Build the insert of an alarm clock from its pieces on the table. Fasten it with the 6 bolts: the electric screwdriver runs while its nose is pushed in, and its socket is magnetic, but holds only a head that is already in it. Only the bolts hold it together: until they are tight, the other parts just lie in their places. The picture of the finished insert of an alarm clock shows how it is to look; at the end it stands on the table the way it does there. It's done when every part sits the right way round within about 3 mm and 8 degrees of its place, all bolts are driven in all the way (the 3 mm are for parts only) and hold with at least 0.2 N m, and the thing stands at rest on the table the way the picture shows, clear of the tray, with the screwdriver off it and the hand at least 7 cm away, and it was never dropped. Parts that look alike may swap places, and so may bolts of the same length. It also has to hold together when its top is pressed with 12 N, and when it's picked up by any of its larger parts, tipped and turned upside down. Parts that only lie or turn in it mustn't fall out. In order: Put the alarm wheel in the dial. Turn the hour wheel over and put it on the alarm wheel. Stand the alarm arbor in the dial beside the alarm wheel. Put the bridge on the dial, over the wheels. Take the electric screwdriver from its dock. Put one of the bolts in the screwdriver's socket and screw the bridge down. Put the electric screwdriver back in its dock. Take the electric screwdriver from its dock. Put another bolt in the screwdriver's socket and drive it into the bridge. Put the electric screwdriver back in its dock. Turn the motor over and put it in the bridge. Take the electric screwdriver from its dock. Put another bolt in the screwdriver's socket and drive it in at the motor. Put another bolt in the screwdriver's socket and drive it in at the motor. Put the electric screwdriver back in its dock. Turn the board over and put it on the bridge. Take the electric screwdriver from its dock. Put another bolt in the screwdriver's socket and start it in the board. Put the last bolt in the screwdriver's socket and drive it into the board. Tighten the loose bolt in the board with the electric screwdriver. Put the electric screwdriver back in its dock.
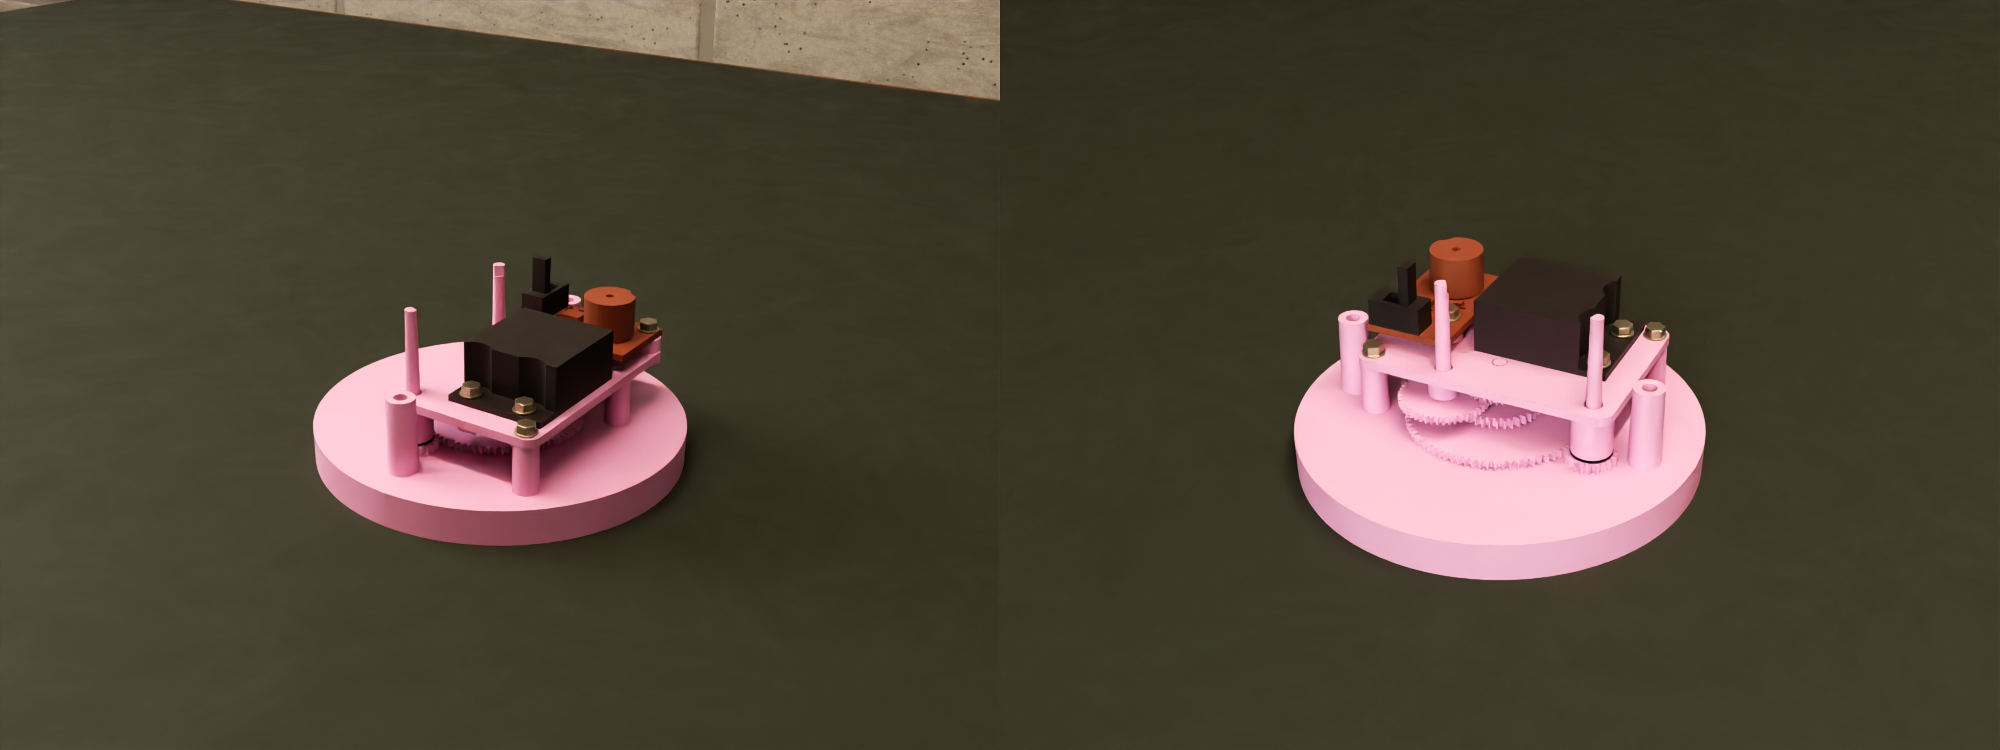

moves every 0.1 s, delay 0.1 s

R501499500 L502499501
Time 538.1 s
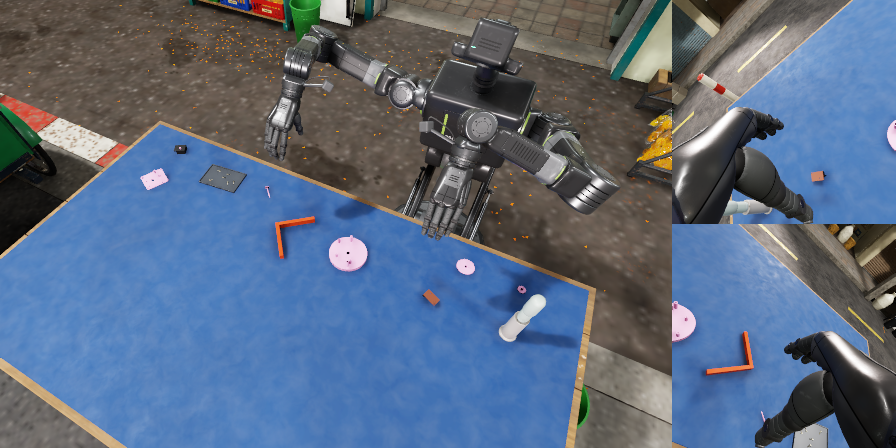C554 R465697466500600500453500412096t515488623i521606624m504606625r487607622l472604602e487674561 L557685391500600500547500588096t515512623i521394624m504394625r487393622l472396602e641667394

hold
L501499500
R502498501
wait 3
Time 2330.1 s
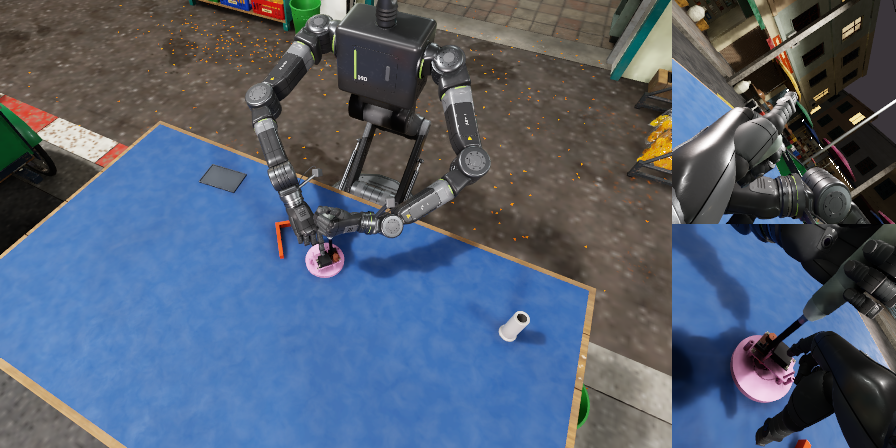C554 R480749416504600494553493416069t515490624i515604624m506543574r490540566l479539559e441695512 L483705416420478555553514583000t568406579i521458582m506468572r489470568l472459571e597707452

hold
hold
hold
hold
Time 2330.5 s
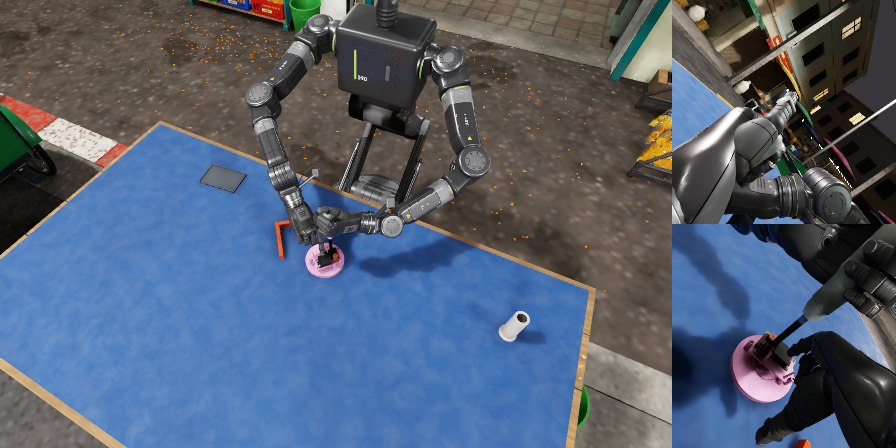C554 R480749416504600494553493416069t515490624i515604624m506543574r490540566l479539559e441695512 L483705416420478555553514583000t568406579i521458582m506468572r489470568l472459571e597707452

hold
hold
hold
hold
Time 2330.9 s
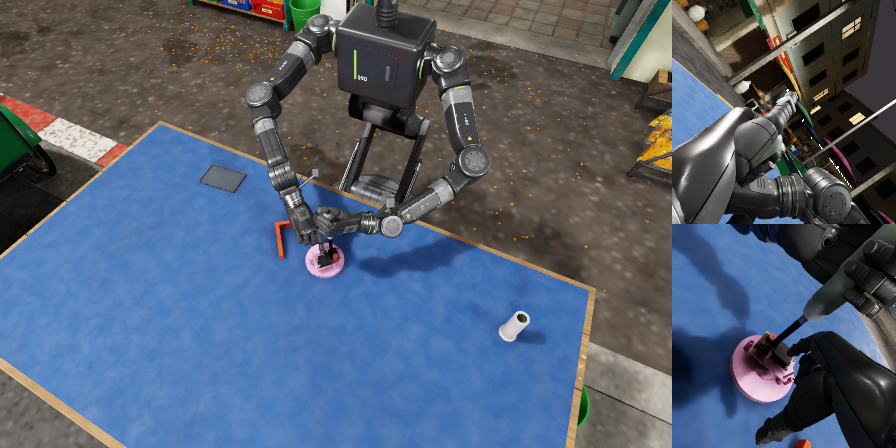C554 R480749416504600494553493416069t515490624i515604624m506543574r490540566l479539559e441695512 L483705416420478555553514583000t568406579i521458582m506468572r489470568l472459571e597707452

hold
hold
hold
hold
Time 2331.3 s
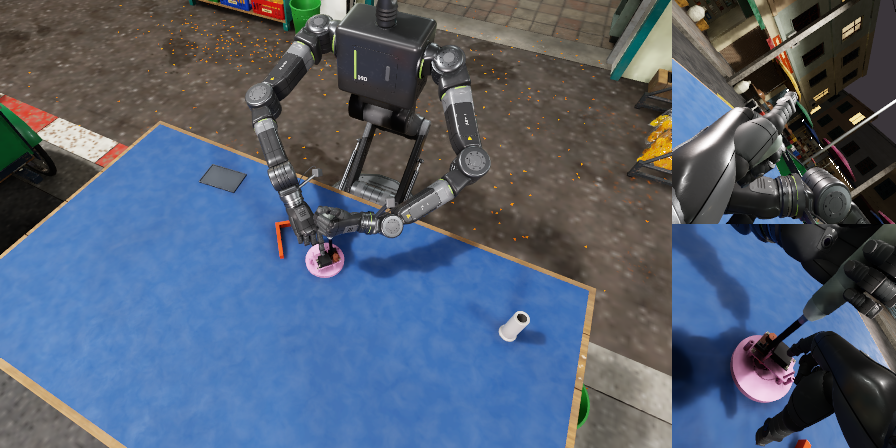C554 R480749416504600494553493416069t515490624i515604624m506543574r490540566l479539559e441695512 L483705416420478555553514583000t568406579i521458582m506468572r489470568l472459571e597707452

hold
hold
hold
hold
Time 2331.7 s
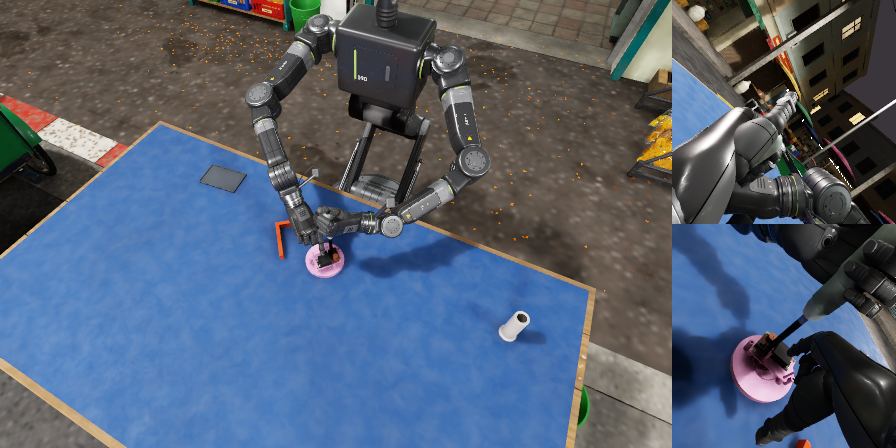C554 R480749416504600494553493416069t515490624i515604624m506543574r490540566l479539559e441695512 L483705416420478555553514583000t568406579i521458582m506468572r489470568l472459571e597707452

hold
hold
hold
hold
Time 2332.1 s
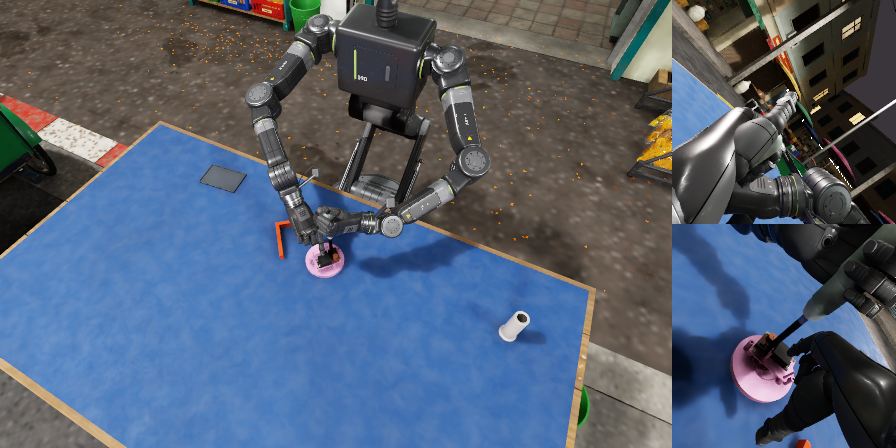C554 R480749416504600494553493416069t515490624i515604624m506543574r490540566l479539559e441695512 L483705416420478555553514583000t568406579i521458582m506468572r489470568l472459571e597707452

hold
hold
hold
hold
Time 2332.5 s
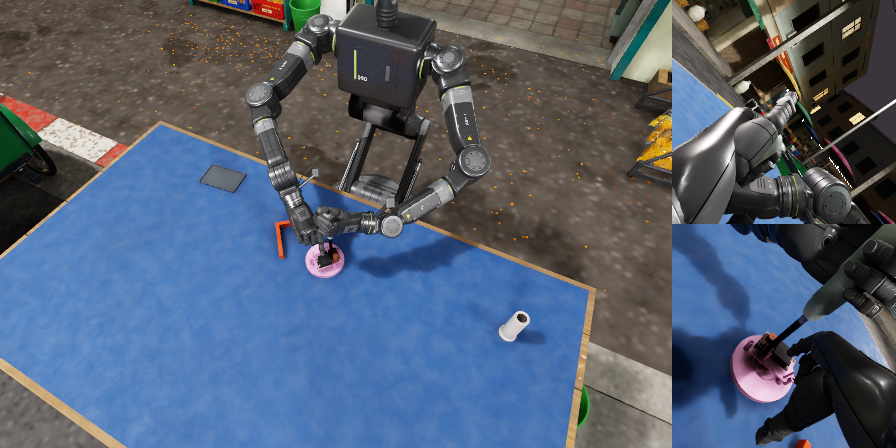C554 R480749416504600494553493416069t515490624i515604624m506543574r490540566l479539559e441695512 L483705416420478555553514583000t568406579i521458582m506468572r489470568l472459571e597707452

hold
hold
hold
hold
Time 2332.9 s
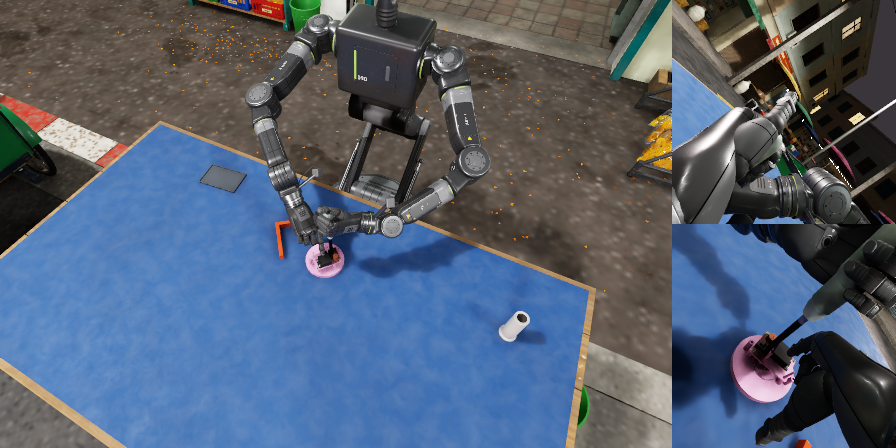C554 R480749416504600494553493416069t515490624i515604624m506543574r490540566l479539559e441695512 L483705416420478555553514583000t568406579i521458582m506468572r489470568l472459571e597707452

L500499501
hold
L500499501500499500500
hold
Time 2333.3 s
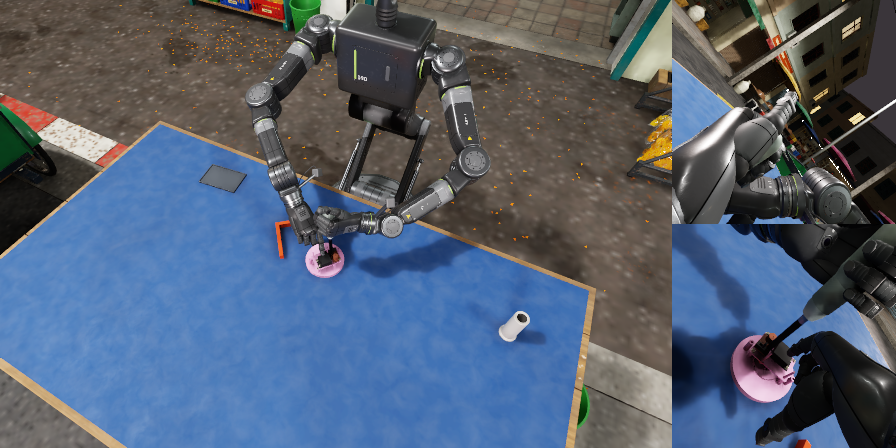C554 R480749416504600494553493416069t515490624i515604624m506543574r490540566l479539559e441695512 L483705415419478555553514584000t568406579i521458582m506468572r489470568l472459571e597708452

hold
hold
hold
hold
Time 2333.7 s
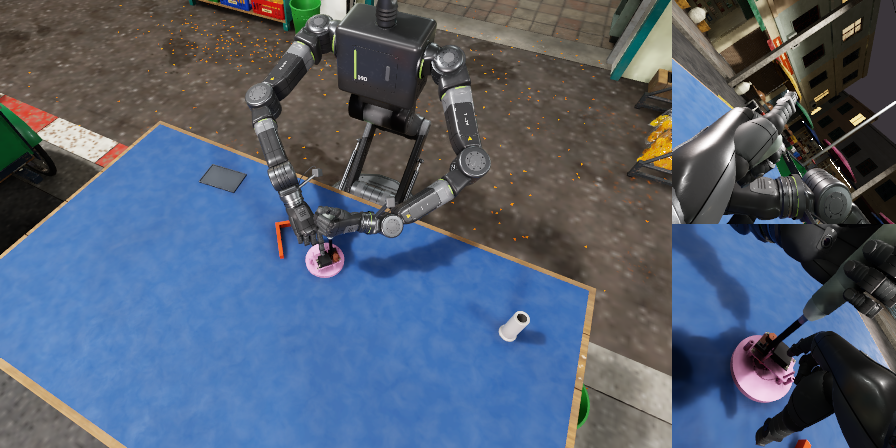C554 R480749416504600494553493416069t515490624i515604624m506543574r490540566l479539559e441695512 L483705415419478555553515584000t568406579i521458582m506468572r489470568l472459571e597708452

hold
hold
hold
hold
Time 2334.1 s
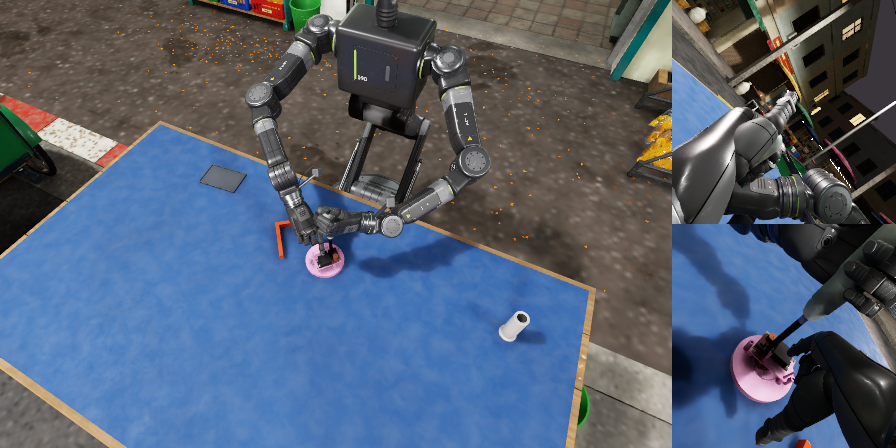C554 R480749416504600494553493416069t515490624i515604624m506543574r490540566l479539559e441695512 L483705415419478555553515584000t568406579i521458582m506468572r489470568l472459571e597708452

hold
hold
hold
hold
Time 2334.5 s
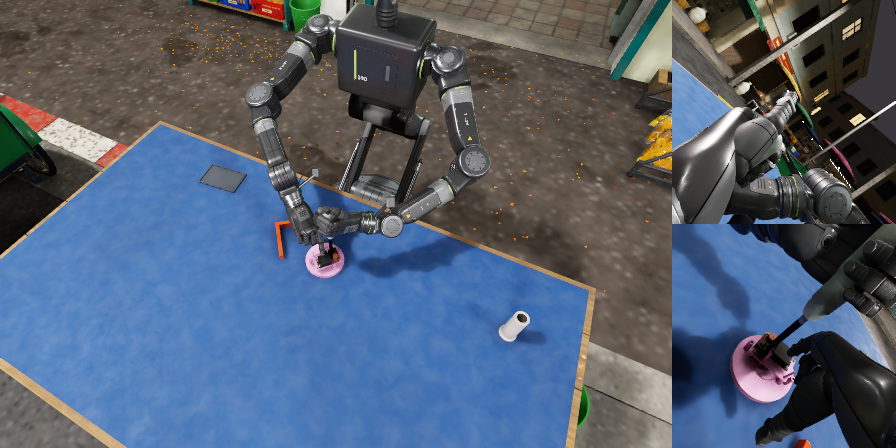C554 R480749416504600494553493416069t515490624i515604624m506543574r490540566l479539559e441695512 L483705415419478555553515584000t568406579i521458582m506468572r489470568l472459571e597708452

hold
hold
hold
hold
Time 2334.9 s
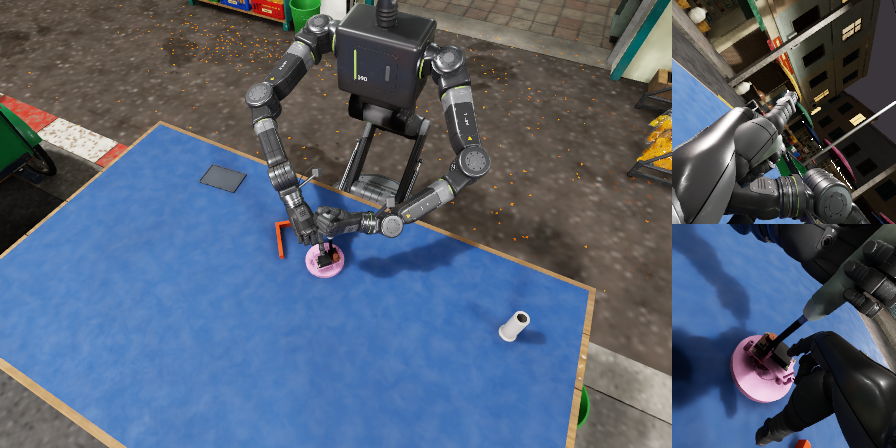C554 R480749416504600494553493416069t515490624i515604624m506543574r490540566l479539559e441695512 L483705415419478555553515584000t568406579i521458582m506468572r489470568l472459571e597708452

hold
hold
hold
hold
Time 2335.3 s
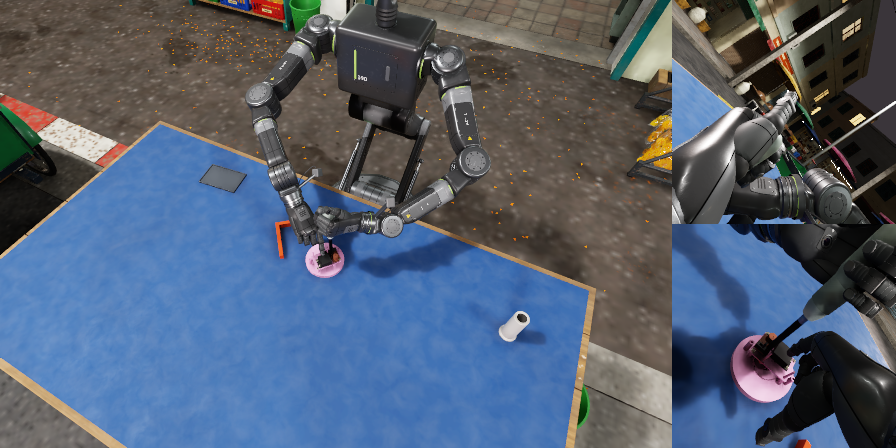C554 R480749416504600494553493416069t515490624i515604624m506543574r490540566l479539559e441695512 L483705415419478555553515584000t568406579i521458582m506468572r489470568l472459571e597708452

hold
hold
hold
hold
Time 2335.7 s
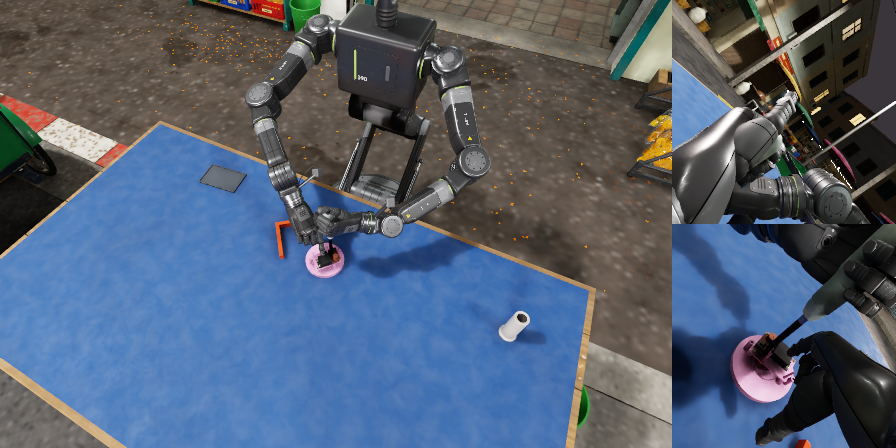C554 R480749416504600494553493416069t515490624i515604624m506543574r490540566l479539559e441695512 L483705415419478555553515584000t568406579i521458582m506468572r489470568l472459571e597708452

hold
hold
hold
hold
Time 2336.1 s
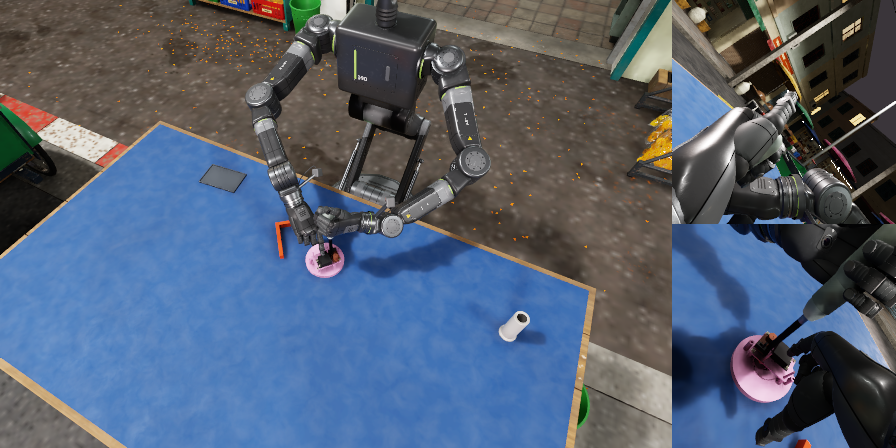C554 R480749416504600494553493416069t515490624i515604624m506543574r490540566l479539559e441695512 L483705415419478555553515584000t568406579i521458582m506468572r489470568l472459571e597708452

hold
hold
hold
hold
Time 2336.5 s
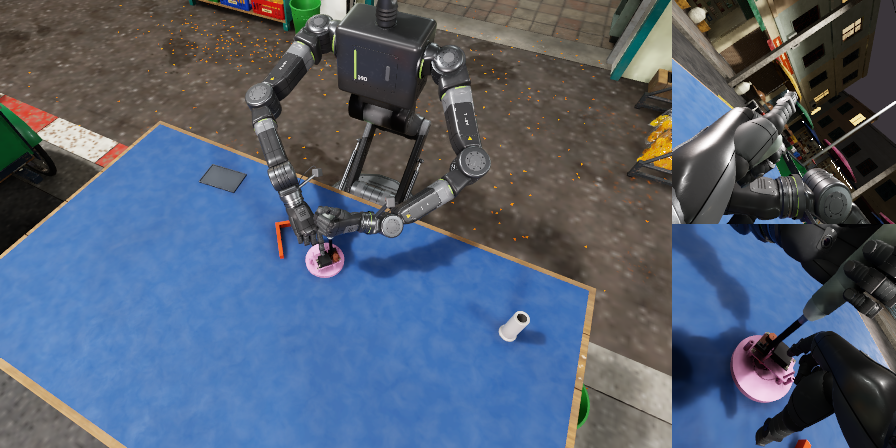C554 R480749416504600494553493416069t515490624i515604624m506543574r490540566l479539559e441695512 L483705415419478555553515584000t568406579i521458582m506468572r489470568l472459571e597708452

hold
hold
hold
hold
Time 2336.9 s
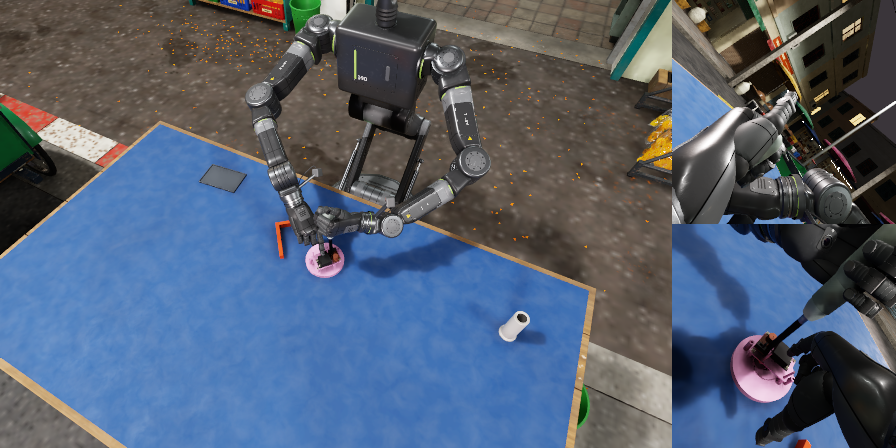C554 R480749416504600494553493416069t515490624i515604624m506543574r490540566l479539559e441695512 L483705415419478555553515584000t568406579i521458582m506468572r489470568l472459571e597708452

hold
hold
hold
hold
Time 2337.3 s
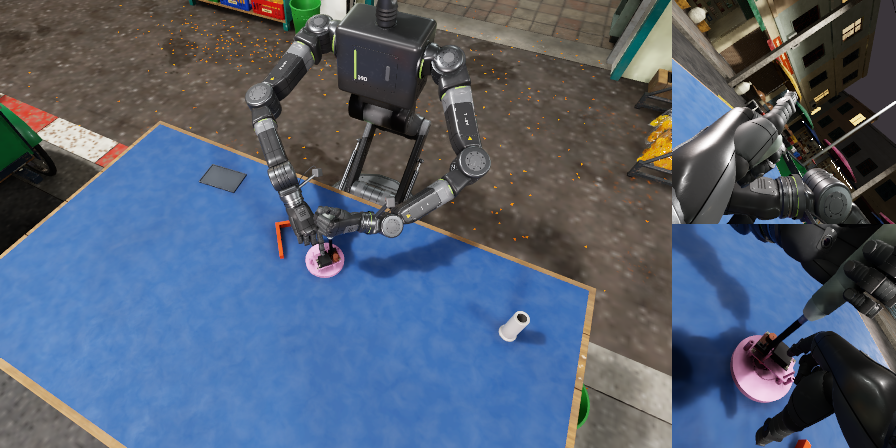C554 R480749416504600494553493416069t515490624i515604624m506543574r490540566l479539559e441695512 L483705415419478555553515584000t568406579i521458582m506468572r489470568l472459571e597708452

hold
hold
hold
hold
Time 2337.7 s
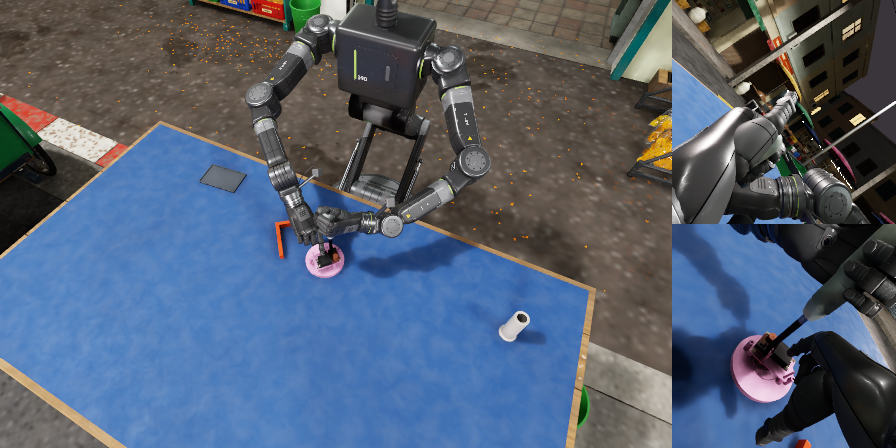C554 R480749416504600494553493416069t515490624i515604624m506543574r490540566l479539559e441695512 L483705415419478555553515584000t568406579i521458582m506468572r489470568l472459571e597708452

L500498501
L500497501
hold
hold
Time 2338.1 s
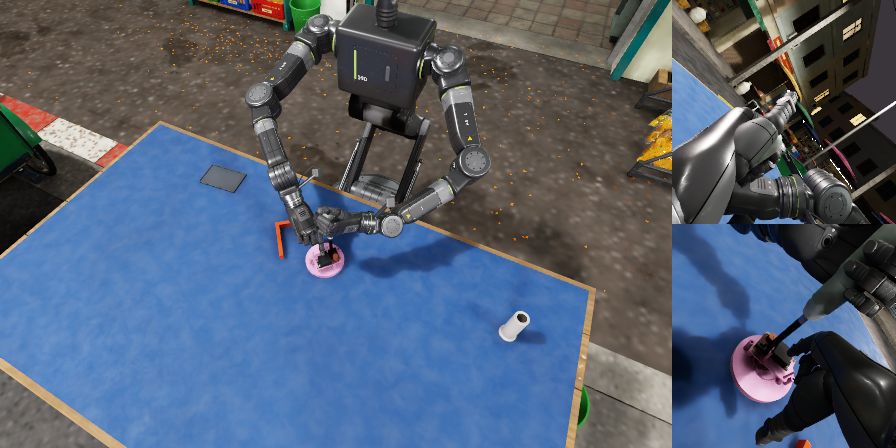C554 R480749416504600494553493416069t515490624i515604624m506543574r490540566l479539559e441695512 L483705415419478555553514584000t568406579i521458582m506468572r489470568l472459571e597708452

hold
L500498502
L500499502
hold
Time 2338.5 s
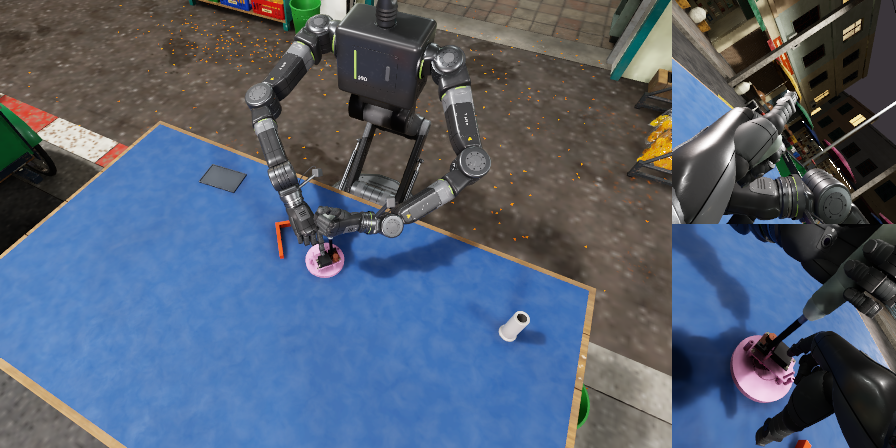C554 R480749416504600494553493416069t515490624i515604624m506543574r490540566l479539559e441695512 L483705415419477555553514584000t568406579i521458582m506468572r489470568l472459571e597708452

R500499501 L500500501
hold
hold
hold
